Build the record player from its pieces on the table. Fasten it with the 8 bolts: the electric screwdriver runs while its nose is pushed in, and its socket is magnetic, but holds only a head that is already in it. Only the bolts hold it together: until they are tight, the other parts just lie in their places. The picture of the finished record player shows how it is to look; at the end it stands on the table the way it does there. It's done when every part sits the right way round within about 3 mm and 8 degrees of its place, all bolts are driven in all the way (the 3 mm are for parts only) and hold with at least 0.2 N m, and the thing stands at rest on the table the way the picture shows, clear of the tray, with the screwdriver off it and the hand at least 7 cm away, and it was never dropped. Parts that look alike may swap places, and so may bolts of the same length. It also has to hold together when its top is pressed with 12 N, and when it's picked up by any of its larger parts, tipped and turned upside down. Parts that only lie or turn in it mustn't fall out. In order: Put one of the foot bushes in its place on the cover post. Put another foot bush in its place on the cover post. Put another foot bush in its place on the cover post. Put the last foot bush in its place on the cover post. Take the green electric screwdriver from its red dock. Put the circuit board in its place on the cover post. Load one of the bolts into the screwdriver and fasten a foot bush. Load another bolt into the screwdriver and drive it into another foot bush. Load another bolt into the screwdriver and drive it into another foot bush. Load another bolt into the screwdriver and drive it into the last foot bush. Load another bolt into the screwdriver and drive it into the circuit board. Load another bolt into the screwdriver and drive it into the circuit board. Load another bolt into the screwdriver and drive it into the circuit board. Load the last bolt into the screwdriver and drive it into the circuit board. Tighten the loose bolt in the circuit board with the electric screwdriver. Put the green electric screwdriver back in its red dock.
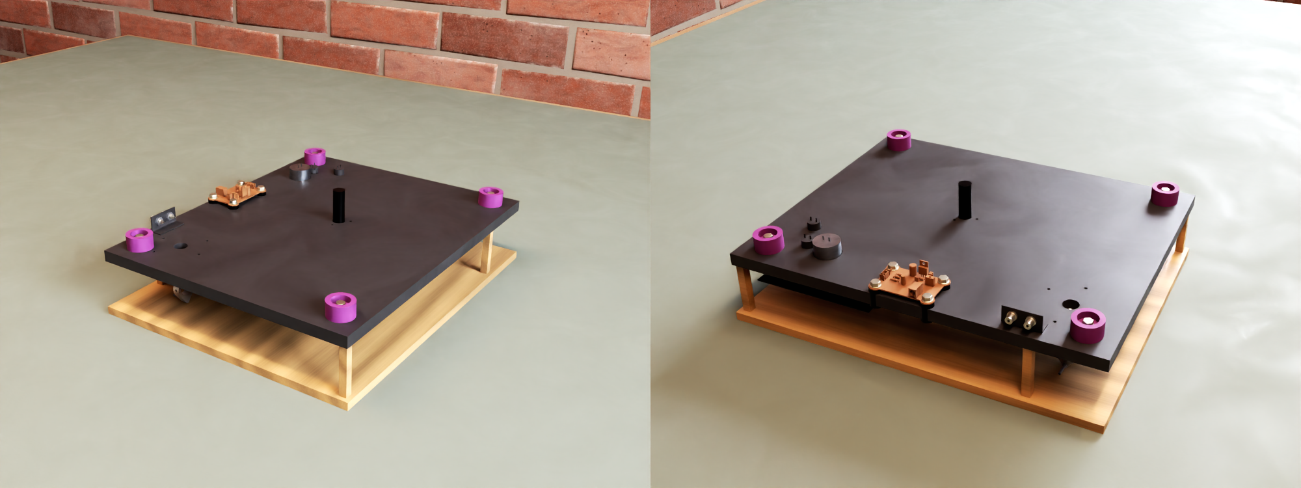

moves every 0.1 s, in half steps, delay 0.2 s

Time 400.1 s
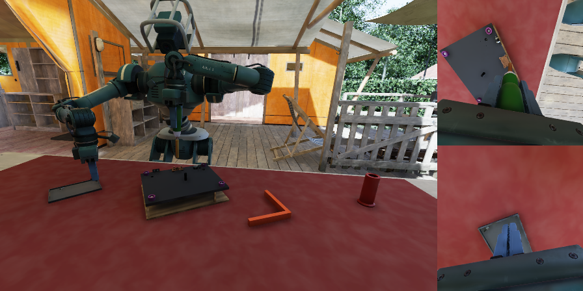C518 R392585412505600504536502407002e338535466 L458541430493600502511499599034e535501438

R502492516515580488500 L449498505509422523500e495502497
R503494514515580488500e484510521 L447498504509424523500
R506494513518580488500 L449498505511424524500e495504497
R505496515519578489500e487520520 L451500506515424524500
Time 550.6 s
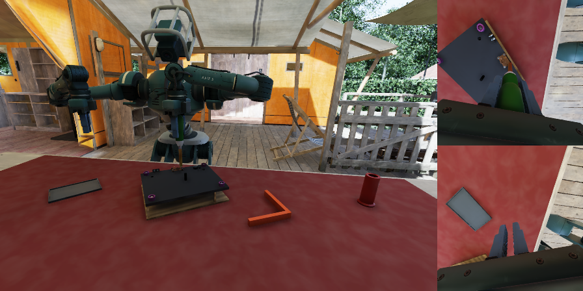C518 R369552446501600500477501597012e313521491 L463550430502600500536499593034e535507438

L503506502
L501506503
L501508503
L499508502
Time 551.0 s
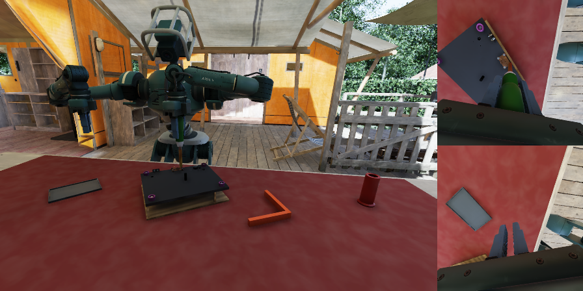C518 R369552446501600500477501597012e313521491 L463551430501600500537500593034e536508438

L497508501
L498508499
L499508497
hold
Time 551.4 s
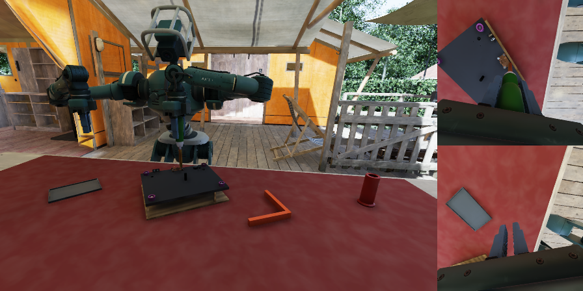C518 R369552446501600500477501597012e313521491 L463551430502600500537500593034e535508438

L501508498
hold
L502510501
hold
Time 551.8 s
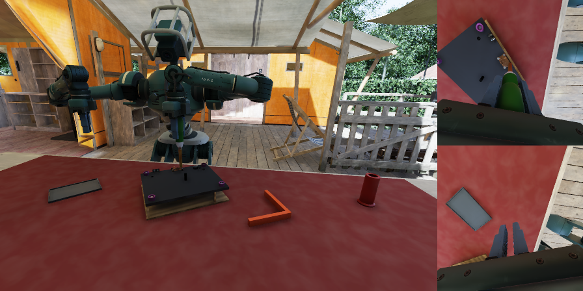C518 R369552446501600500477501597012e313521491 L463551430502600500536499593034e536508438

hold
hold
hold
hold
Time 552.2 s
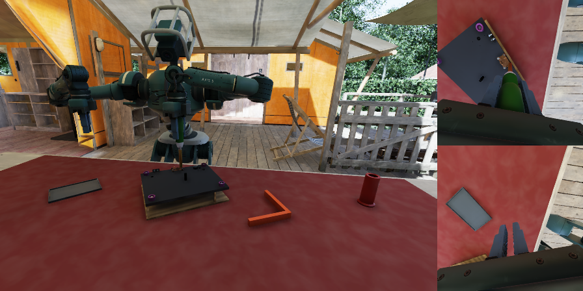C518 R369552446501600500477501597012e313521491 L463552430502600500537499593034e536508438

hold
hold
hold
Le487574494
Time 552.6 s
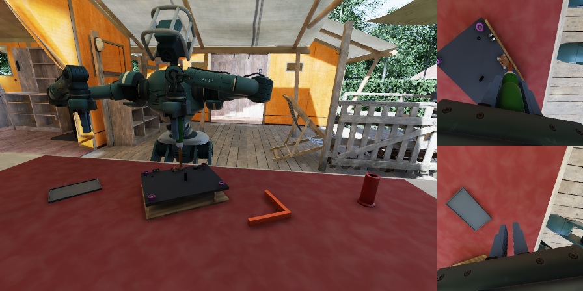C518 R369552446501600500477501597012e313521491 L463552430502600500536499593034e536508438

Re500500500 L500508500
Le494540498
hold
hold
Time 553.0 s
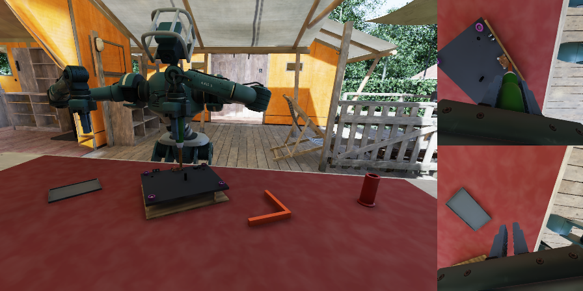C518 R369552446501600500477501597012e313520491 L463552430502600500536499593034e534516437

hold
L500508500
hold
hold
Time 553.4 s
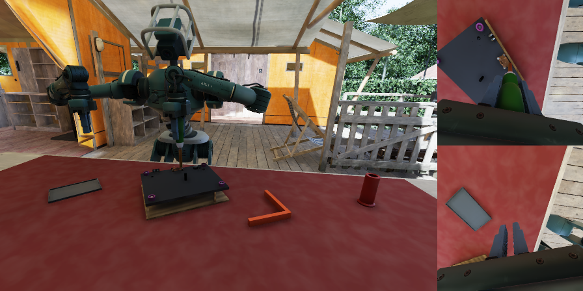C518 R369552446501600500477501597012e313520492 L463552430502600500536499593034e534517437

hold
hold
hold
hold
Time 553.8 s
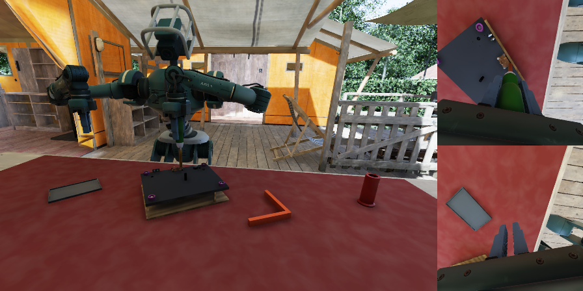C518 R369552446501600500477501597012e313520492 L463552430502600500537499593034e534517437

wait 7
L500506500
L500496500e504490500
L501492503
L501494503e506482502
Le506478502
L500494500
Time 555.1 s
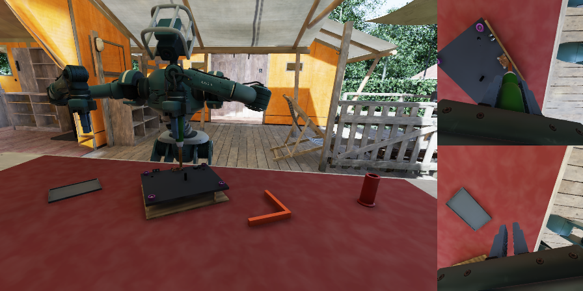C518 R369552446501600500477501597012e313520492 L463551430502600500537500593034e534515437

Le502482501
Re500496500 L498492499
Le502480501
L499496502
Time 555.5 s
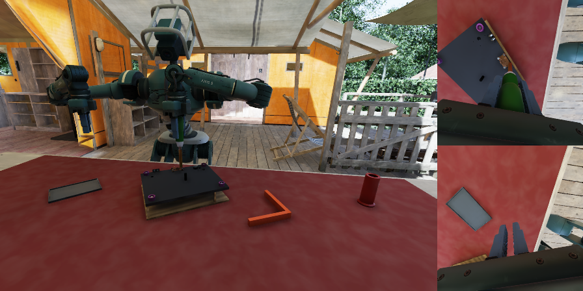C518 R369552446501600500477501597012e313519492 L463550430502600500537499593034e535511437

L500492500
L500496500
R500500500
hold
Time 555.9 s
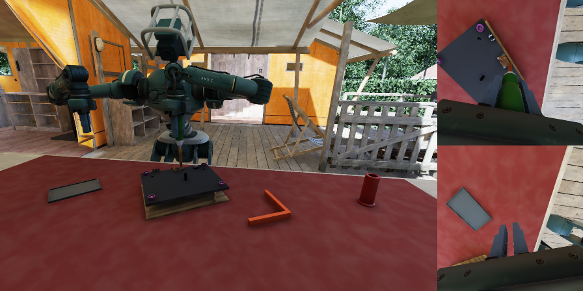C518 R369552446501600500477501597012e313519492 L463550430502600500537499593034e535509438

hold
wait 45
L501486503e502486501
L501466503e502464504
L499456502
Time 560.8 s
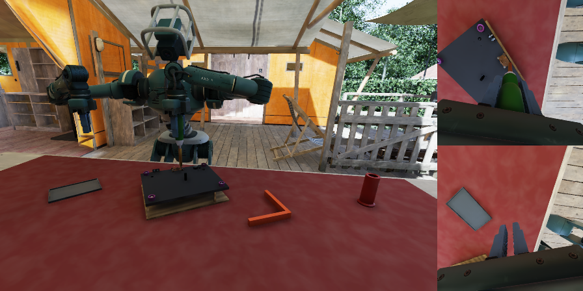C518 R369552446501600500477501597012e313519492 L463550430502600500537499593034e535508438

L500460500e501470503
L500472500
hold
hold
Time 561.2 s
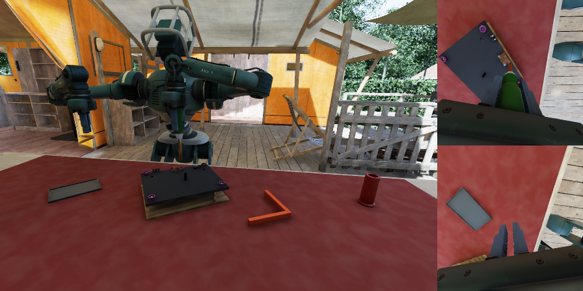C518 R369552446501600500477501597012e313519492 L463542430502600500537499593034e535502438

hold
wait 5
B499503500
B498507500
B497512500
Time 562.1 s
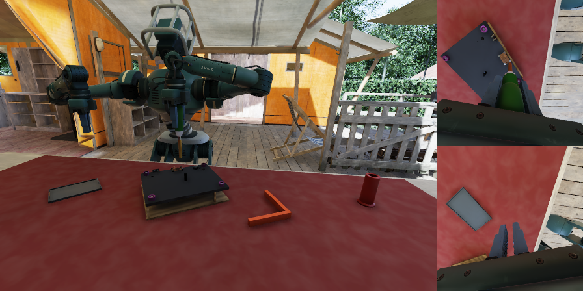C518 R369552446501600500477501597012e314519492 L463541430502600500537499593034e535502438

B497516500
B496521500
B494525500
B493528500
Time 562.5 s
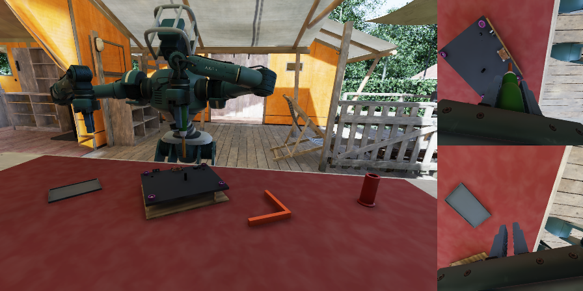C518 R374552446501600500477501597012e320519493 L468541431502600500537499593034e541502439

B493531500
B492534500
B492536500
B491537500
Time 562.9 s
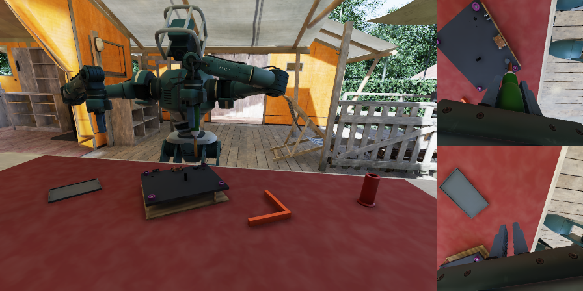C518 R386552448501600500477501597012e333519494 L481541432502600500537499593034e555502440

B491538500
B491539500
B491540500
B491539500
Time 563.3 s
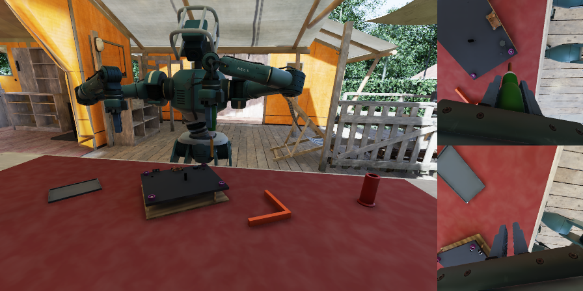C518 R402552450501600500477501597012e349519496 L497541434502600500537499593034e571502442

B491538500
B492535500
B492533500
B493531500
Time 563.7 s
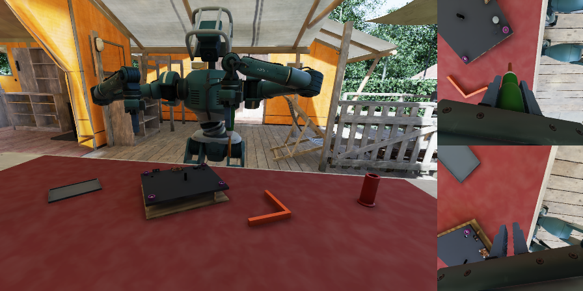C518 R419552451501600500477501597012e365519498 L513541436502600500537499593034e587502444

B493528500
B494524500
B495521500
B497516500
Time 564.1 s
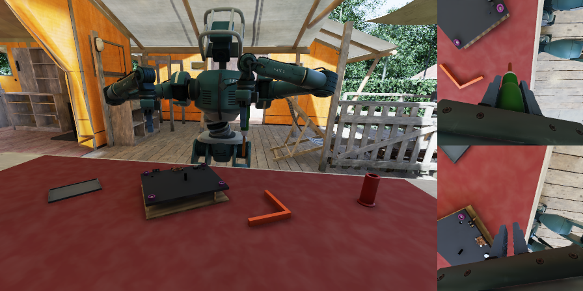C518 R432552453501600500477501597012e378519499 L526541437502600500537499593034e599502445

B498512500
B498507500
hold
hold
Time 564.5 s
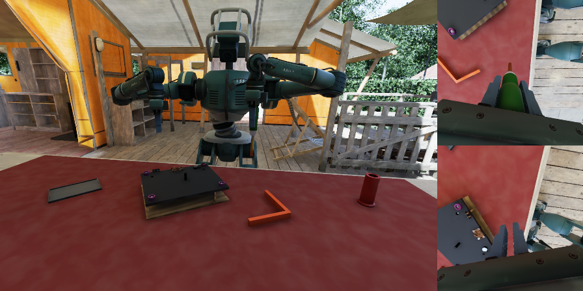C518 R438552453501600500477501597012e383519500 L533541438502600500537499593034e605502446

hold
hold
hold
hold
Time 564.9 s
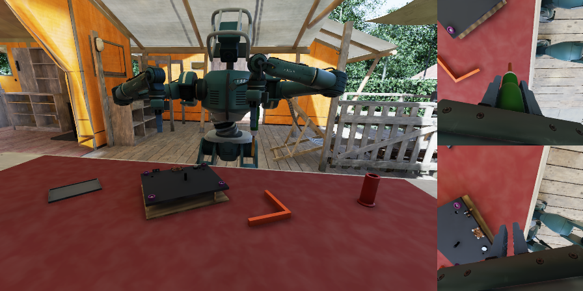C518 R438552454501600500477501597012e383519500 L533541438502600500537499593034e605502446

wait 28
L513498494500498500500
L536494481500494500500
L563492465500490500500
L582488455500488500500
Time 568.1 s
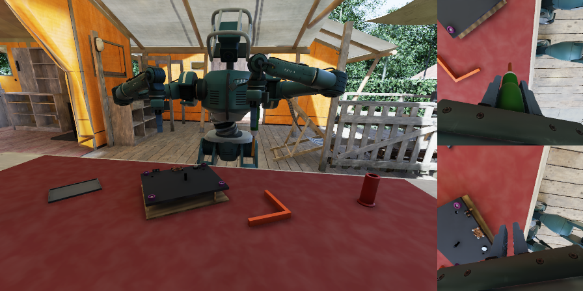C518 R438552454501600500477501597012e383519500 L535541437502600500536499593034e607502447

L591486452500488500500
L594488451500486500500
L595492452498486499500
L595492449498486499500e543500540
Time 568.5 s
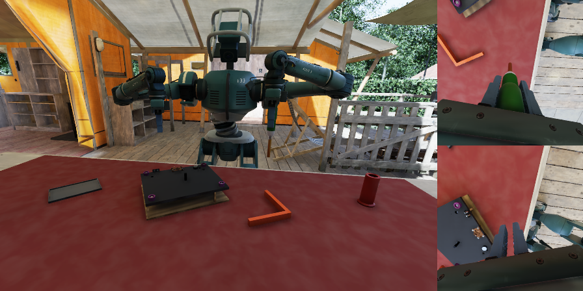C518 R439552454501600500477501597012e383519500 L552539428501600501528499596034e619504455

L595490449498486499500
L595488449500486500500
L595488449500486500500
L595484449498486499500
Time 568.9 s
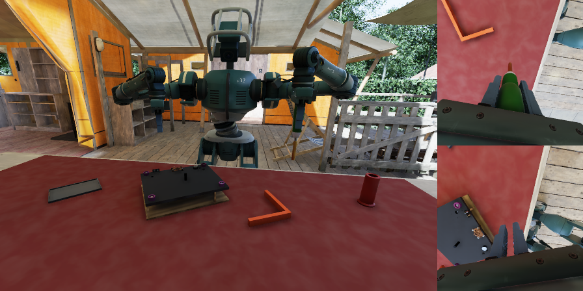C518 R439552454501600500477501597012e383519500 L571537418501600501518499598034e627505463

L594484451498486499500
L594486451498486499500
L595488452498486499500
L595488452498486499500e497488501
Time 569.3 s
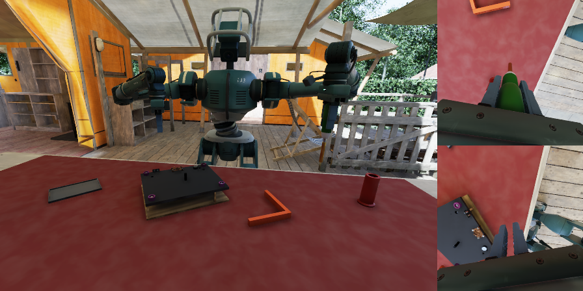C518 R439552454501600500477501597012e383519500 L591535407501600501507499600034e630505466

L589486455500488500500
L580488457498488499500
L561492465498490499500
L539500477498494499500
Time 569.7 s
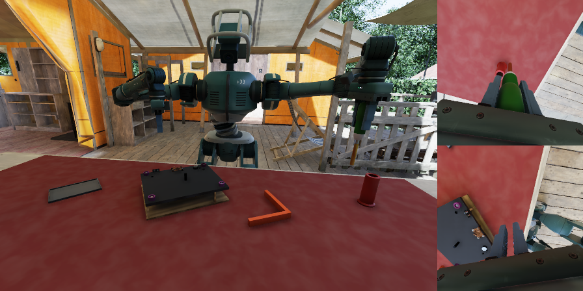C518 R439552454501600500477501597012e383520499 L611533398500600501498499600034e628503465

L518504488
L506502494
hold
hold
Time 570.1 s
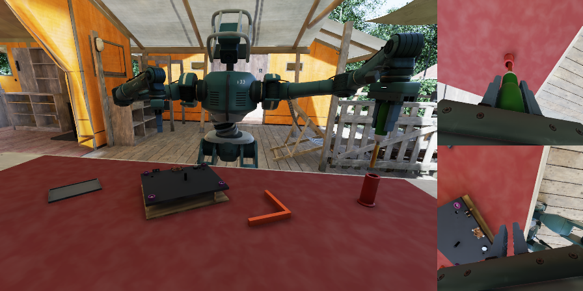C518 R439552454501600500477501597012e383520499 L618533393501600501494500600034e627503464

hold
hold
hold
hold
L500498500
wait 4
L500500500
L506514502
L513528501
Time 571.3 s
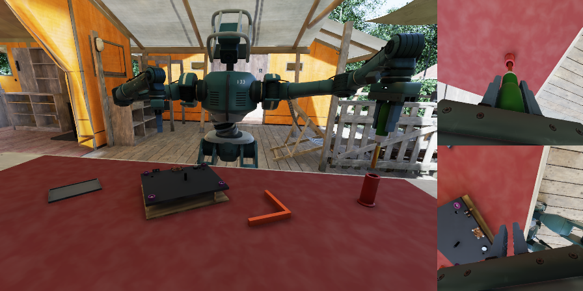C518 R439552454501600500477501597012e383520499 L618533393501600500494500600034e627503463

L514536500
L508534498
L503532499
L502534501
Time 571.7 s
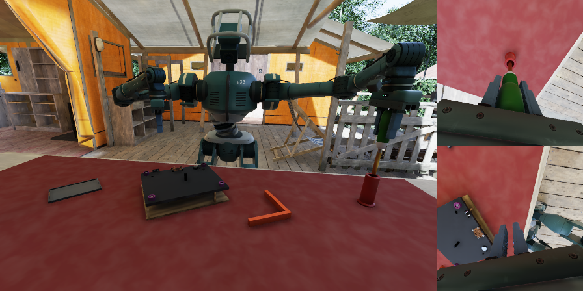C518 R439552454501600500477501597012e383520499 L620540393501600500494500600034e628506465

L502544501
L500554500
L499558502
L499558502
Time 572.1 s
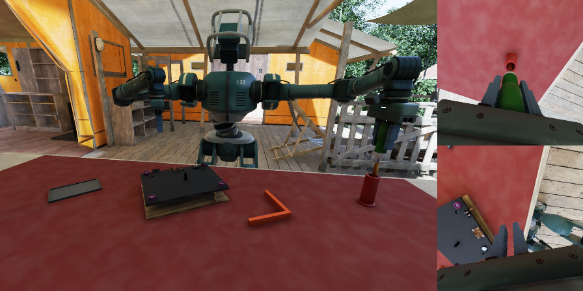C518 R439552454501600500477501597012e383520499 L621550393501600500494500600034e630509466

L499544502
L500528500
L500512500
hold
